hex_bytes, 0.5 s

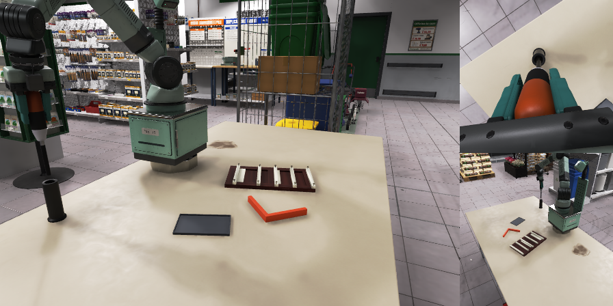R -492 157 753, -12 99 11, 70 1 71, 38. Camera 450, 0 32 95, 100 0 0

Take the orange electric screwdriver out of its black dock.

7E67F195B800800800B25
